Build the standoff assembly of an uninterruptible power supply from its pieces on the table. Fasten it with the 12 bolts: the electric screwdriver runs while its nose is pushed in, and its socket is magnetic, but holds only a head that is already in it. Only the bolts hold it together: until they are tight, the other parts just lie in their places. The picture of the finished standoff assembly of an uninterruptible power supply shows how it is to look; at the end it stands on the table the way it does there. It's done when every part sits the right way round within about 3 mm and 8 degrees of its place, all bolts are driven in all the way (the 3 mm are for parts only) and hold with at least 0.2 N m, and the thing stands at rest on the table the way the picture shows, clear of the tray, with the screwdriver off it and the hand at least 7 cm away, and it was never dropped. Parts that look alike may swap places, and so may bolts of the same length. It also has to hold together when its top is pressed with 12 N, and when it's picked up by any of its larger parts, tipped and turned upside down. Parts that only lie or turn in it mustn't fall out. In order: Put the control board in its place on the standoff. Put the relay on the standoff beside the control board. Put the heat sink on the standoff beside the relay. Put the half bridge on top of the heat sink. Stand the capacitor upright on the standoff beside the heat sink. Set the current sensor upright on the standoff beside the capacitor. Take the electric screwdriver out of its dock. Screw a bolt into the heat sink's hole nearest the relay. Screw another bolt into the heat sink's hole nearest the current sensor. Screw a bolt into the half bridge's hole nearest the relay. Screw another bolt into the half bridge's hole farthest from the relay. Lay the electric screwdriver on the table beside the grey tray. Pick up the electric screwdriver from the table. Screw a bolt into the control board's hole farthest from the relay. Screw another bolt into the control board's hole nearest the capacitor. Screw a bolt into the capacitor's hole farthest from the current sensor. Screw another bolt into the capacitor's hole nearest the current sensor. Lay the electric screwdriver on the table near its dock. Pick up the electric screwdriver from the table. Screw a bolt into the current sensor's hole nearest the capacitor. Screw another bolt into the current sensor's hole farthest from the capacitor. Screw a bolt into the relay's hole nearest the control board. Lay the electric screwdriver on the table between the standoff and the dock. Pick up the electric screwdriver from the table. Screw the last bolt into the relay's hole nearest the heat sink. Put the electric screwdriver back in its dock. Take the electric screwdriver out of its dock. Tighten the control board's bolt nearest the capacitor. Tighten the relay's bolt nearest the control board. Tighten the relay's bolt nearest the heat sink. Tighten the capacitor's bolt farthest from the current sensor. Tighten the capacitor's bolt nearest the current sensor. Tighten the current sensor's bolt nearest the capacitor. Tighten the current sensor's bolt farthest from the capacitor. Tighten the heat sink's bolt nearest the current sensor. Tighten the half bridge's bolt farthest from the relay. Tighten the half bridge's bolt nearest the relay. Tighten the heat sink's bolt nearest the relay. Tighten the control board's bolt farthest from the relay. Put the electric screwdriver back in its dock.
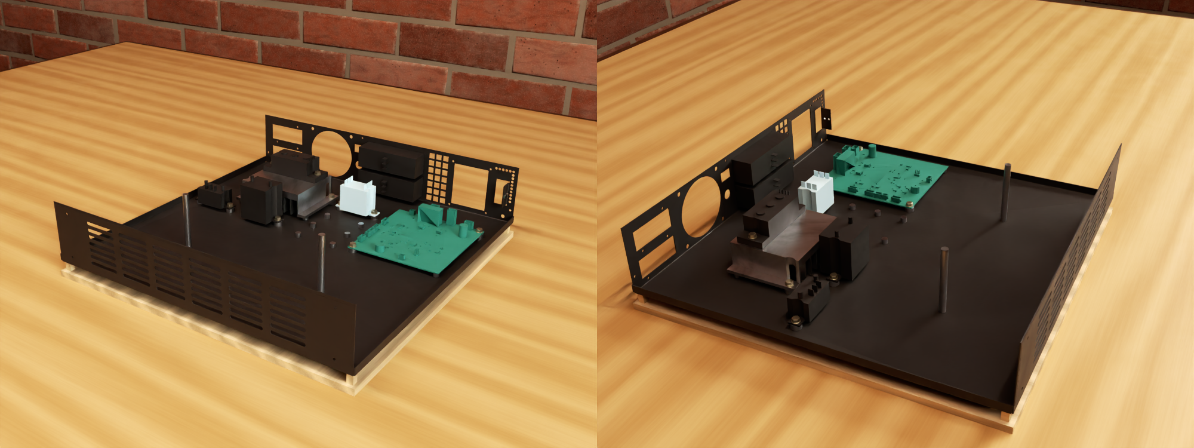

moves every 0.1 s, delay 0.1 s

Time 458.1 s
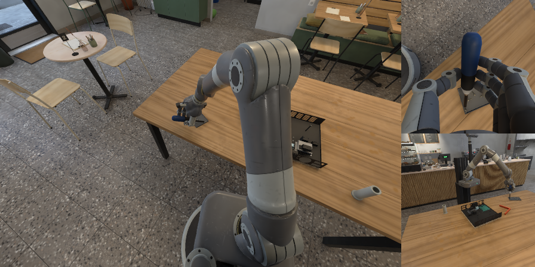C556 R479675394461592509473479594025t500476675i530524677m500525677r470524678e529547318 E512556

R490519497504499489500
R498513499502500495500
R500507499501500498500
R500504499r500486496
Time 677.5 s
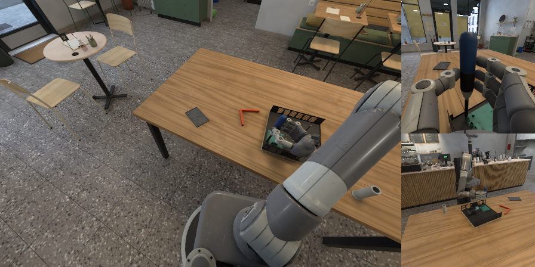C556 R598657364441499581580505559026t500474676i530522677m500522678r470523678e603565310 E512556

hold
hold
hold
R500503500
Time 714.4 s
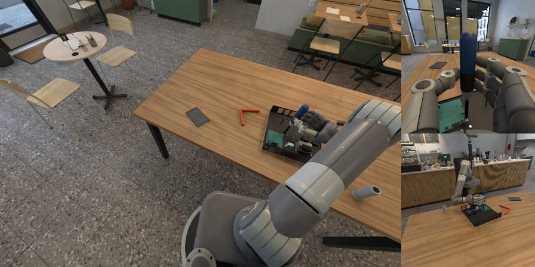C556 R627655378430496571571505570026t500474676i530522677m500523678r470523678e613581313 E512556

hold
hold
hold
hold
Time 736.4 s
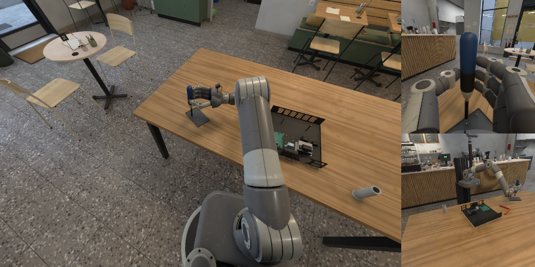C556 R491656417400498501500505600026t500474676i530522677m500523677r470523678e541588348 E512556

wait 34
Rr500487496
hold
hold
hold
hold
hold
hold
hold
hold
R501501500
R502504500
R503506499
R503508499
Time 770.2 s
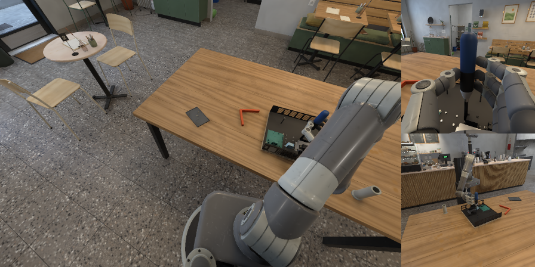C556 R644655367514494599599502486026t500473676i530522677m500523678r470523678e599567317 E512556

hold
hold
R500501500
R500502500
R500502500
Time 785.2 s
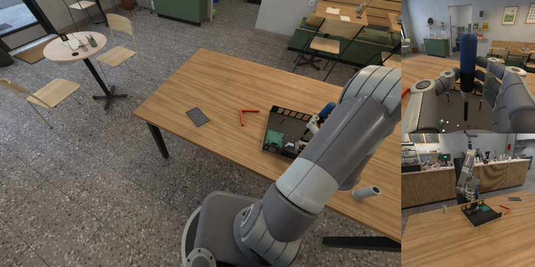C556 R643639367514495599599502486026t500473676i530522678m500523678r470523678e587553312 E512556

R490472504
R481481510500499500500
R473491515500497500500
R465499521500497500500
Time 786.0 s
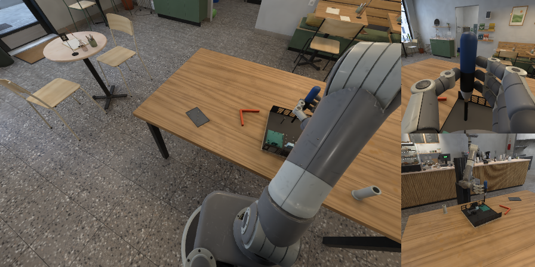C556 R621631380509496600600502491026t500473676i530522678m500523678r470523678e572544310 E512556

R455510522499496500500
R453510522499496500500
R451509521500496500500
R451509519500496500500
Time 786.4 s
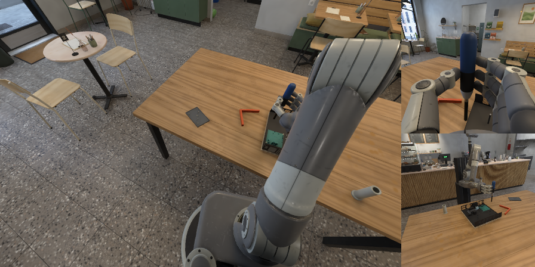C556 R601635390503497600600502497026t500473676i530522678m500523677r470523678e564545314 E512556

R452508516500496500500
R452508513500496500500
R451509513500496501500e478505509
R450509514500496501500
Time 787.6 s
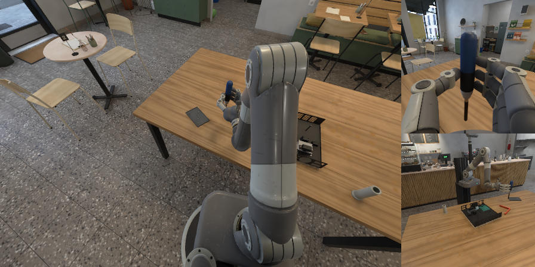C556 R533648411485496599599503515026t500474676i530522678m500523678r470523678e535554326 E512556

R450507511500497500500
R451506511501497500500
R450507511501496500500
R449508511501496500500
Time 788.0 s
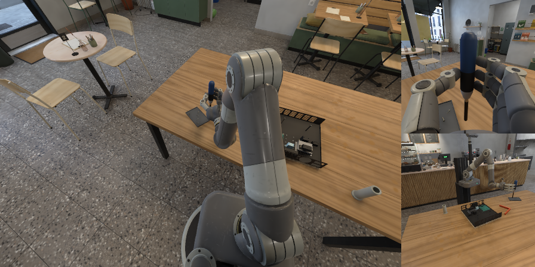C556 R514651416482495598598503518026t500474676i530522678m500523678r470523678e528557328 E512556

R450508511500497501500
R454506510500497500500
R459504509501497500500
R470502506
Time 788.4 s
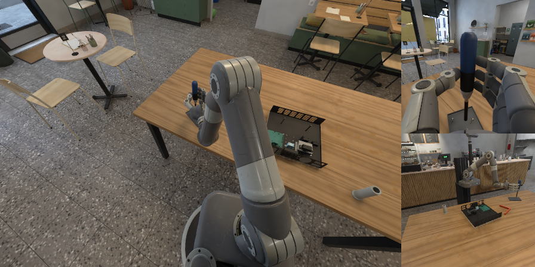C556 R490655421476493597597503524026t500474676i530522678m500523678r470523678e518564331 E512556

R481502504500499500500i500487495
R490500502
hold
hold
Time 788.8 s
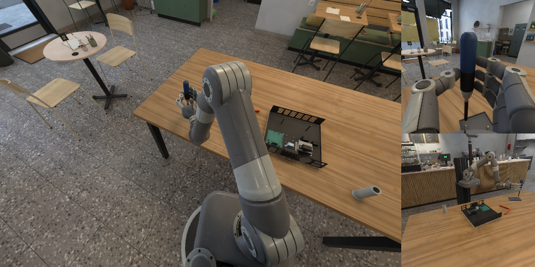C556 R482656423475493597597503525026t500474676i530522678m500523678r470523678e516566332 E512556

hold
hold
hold
hold
hold
hold
hold
hold
hold
hold
hold
hold
Rr500488496
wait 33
R500503498
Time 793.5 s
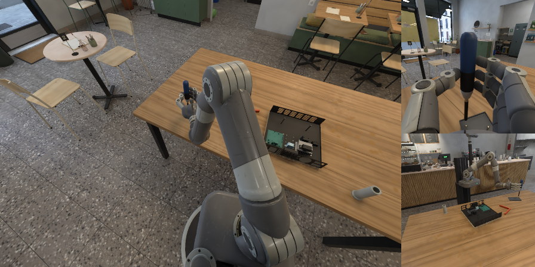C556 R482656423475493597597503525026t500474676i530522677m500523678r470523678e517566332 E512556

R501507497
R502509497
R502510497
R501508498
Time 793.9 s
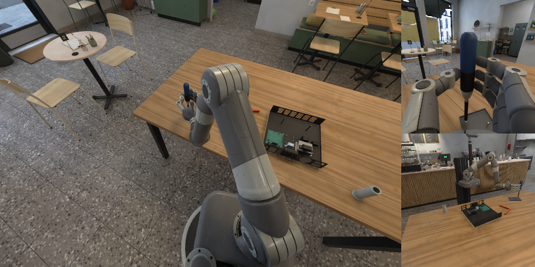C556 R483659422475493597597503525026t500474676i530522677m500523678r470523678e516568333 E512556

R500506499
R500503500
hold
hold
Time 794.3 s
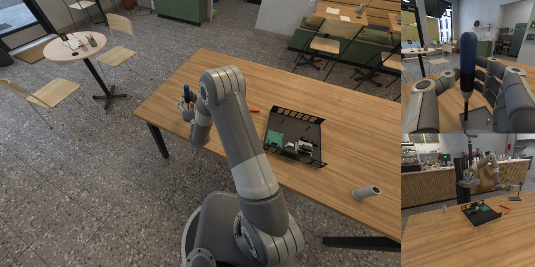C556 R483661422475493597597503525026t500474676i530522677m500523678r470523678e514570334 E512556

hold
hold
R500501500
hold
R502501499500498500500
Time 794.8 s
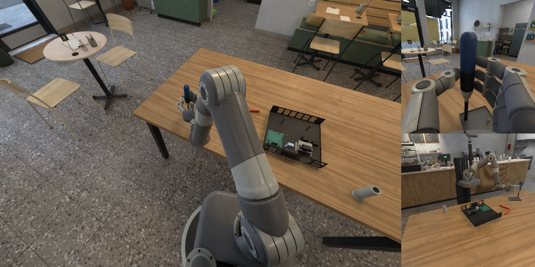C556 R483662422475493597597503525026t500474676i530522677m500523678r470523678e514570334 E512556

R505501498500495500500
R509501497500491500500
R513501496500486500500
R516501494500483500500
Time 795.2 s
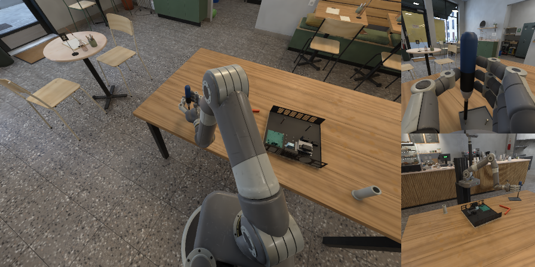C556 R486662421462492592593503538026t500474676i530522677m500523678r470523678e518570335 E512556

R517501493500482499500
R516501493500482499500
R516501495500482500500
R516501496500481500500
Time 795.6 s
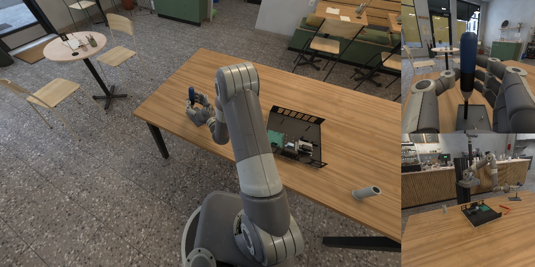C556 R491662418442493581581503558026t500474676i530522677m500523678r470523678e524570337 E512556

R516501495500481499500
R517501494500481499500
R516501495500481500500
R516501496500481500500
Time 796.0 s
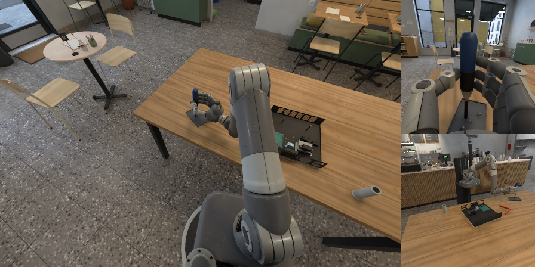C556 R498662416422492562562503578026t500474676i530522677m500523678r470523678e534573341 E512556

R516501495499481499500
R516500495500481499500r500487496
R516500495500481499500i500488496
R515501496500481500500
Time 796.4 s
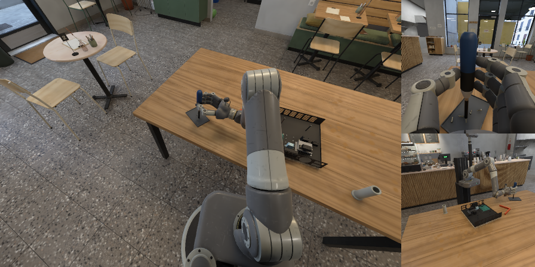C556 R504662413408493538538503592026t500474676i530522677m500523678r470523678e544578344 E512556

R515501496500481500500
R514501496500481500500
R514501496500482499500
R514501497500484499500
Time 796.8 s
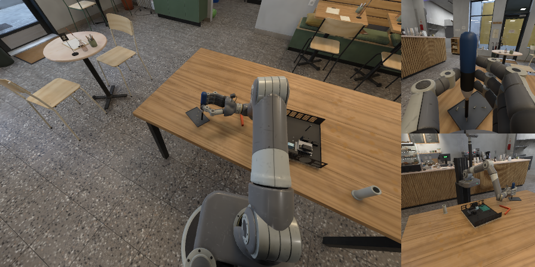C556 R510662411401493511511503599026t500474676i530522677m500523678r470524678e554586347 E512556

R513501497500489500500
R512501498499494500500r500486495
R510501499
R508500499500499499500
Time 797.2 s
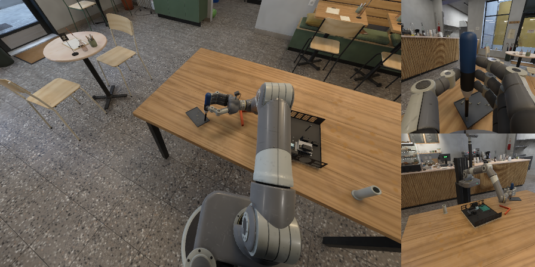C556 R516662410400493497497503600026t500474676i530522677m500523678r470524678e562594348 E512556

R505499499
R501496500
R497492500500500498500i500489497e492491499
R489490497502500493500
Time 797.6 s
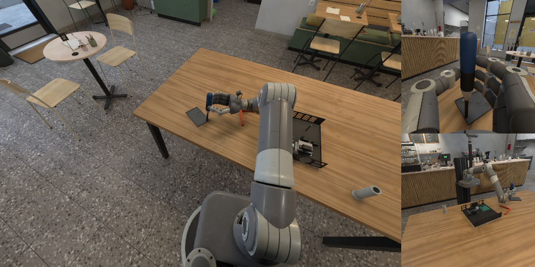C556 R517661410400493496496503600026t500474676i530522677m500523678r470523678e563593348 E512556

R475492491506500484500i500488496
R465495487509500477500
R461500486510500474500e440450476
R463505486510499472500
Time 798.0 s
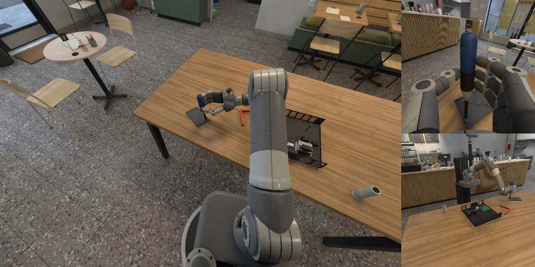C556 R503660405403525498496493600026t500474676i530523677m500523678r470523678e542573341 E512556

R465510487510498472500
R467514487510498473500
R469519486510497472500
R470523486509496472500e446484465
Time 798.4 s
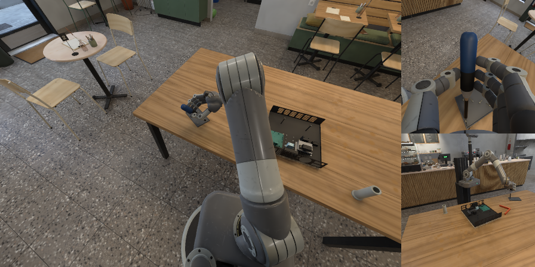C556 R490665400418558501488483598026t500474676i530523677m500523678r470523678e524562331 E512556

R472527487508495472500
R476529490508495473500
R484524493506497480500
R492518495503498488500
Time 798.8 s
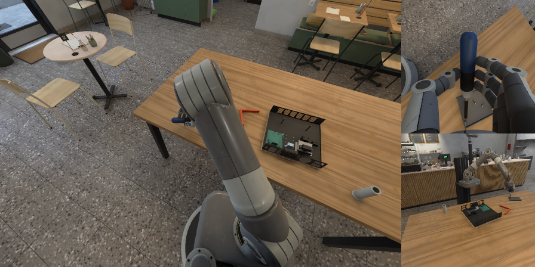C556 R479679395449586505473479594026t500474676i530522677m500523678r470523678e499558316 E512556

R498513498
R500508499
R500504499r500487496
R500501500500500500500m500486495
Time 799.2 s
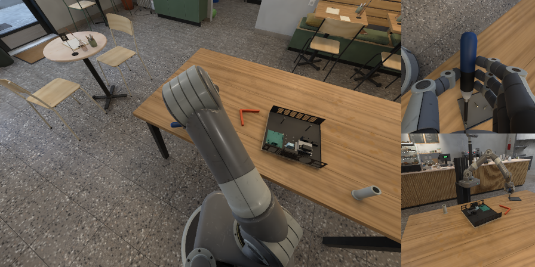C556 R478683395453588505471479594026t500474676i530522677m500523678r470523678e496560315 E512556

R500500500
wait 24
Rt500524490
hold
hold
Rm500485494
hold
hold
hold
R502500499
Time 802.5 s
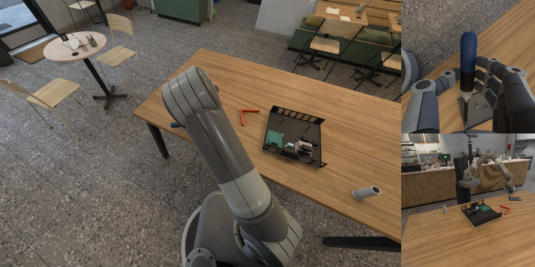C556 R478683395454589505471479593026t500474676i530522677m500523678r470523678e496560315 E512556

R504500498
R506500499
R506500500
R505500501
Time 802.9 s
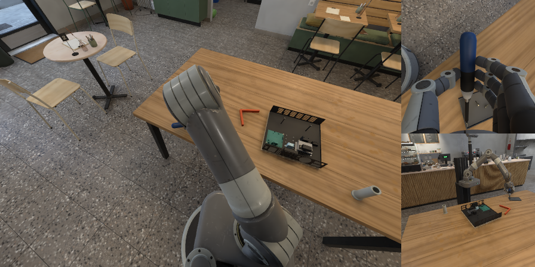C556 R480683394454589505471479593026t500474675i530522677m500523678r470524678e497560315 E512556

R505499502
R504500502
R503501502
R502501501
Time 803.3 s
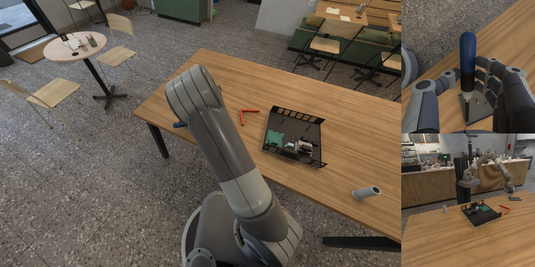C556 R481683395454588505471479593026t500474675i530522677m500523678r470524678e498560316 E512556

R502501501
R503501501
R504501501
R504501501e499503502
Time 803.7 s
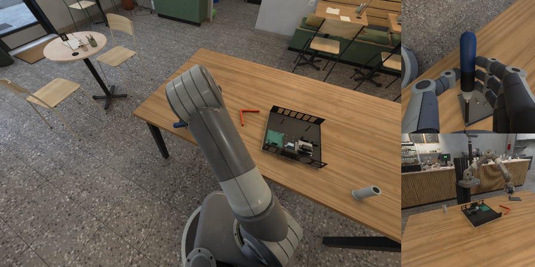C556 R482684396454588505471479593026t500474675i530522677m500523678r470524678e498561317 E512556

R504501501i500489497
R505501501
R506500501
R506500502
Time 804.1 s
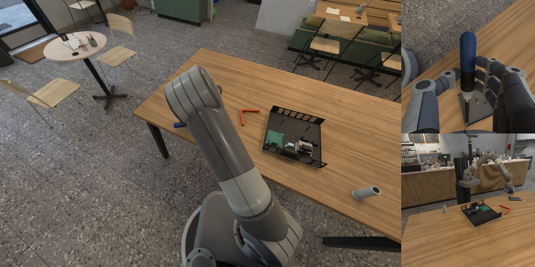C556 R482684396454588505471479593026t500474675i530522678m500523678r470524678e497561317 E512556

Ri500489496
hold
R504500502t500523491
R505500502
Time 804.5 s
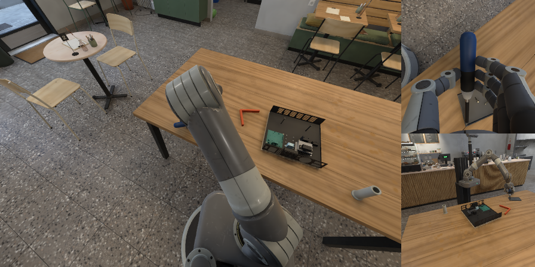C556 R482684396453588505471479593026t500474675i530522678m500523678r470524678e498561317 E512556

hold
hold
hold
R504499501
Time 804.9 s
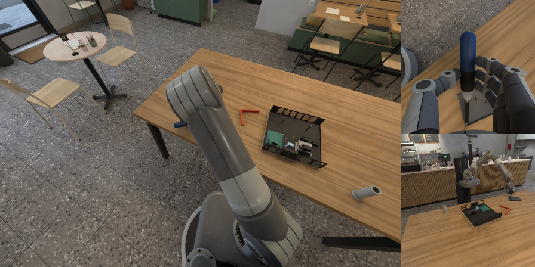C556 R483684396453588505471479593026t500474675i530522678m500523678r470524678e498561318 E512556

R502497500
R500495499
R499494500
R498493501
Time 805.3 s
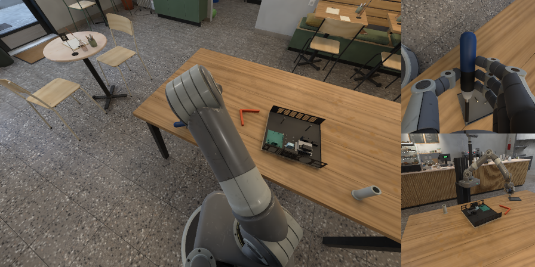C556 R482683396453588505471479593026t500474675i530521677m500523678r470524678e498561317 E512556

R497492500
R498491501
R499490502
R501489503
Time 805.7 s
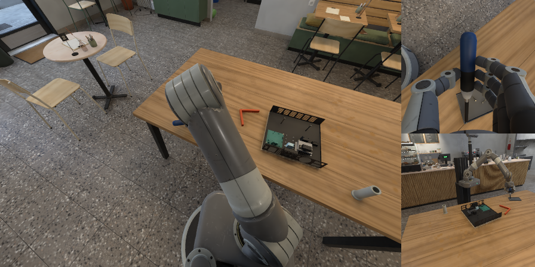C556 R481680397453588505471479594026t500474675i530522677m500523678r470524678e498560316 E512556

R503487503
R503490502
R501495501
hold
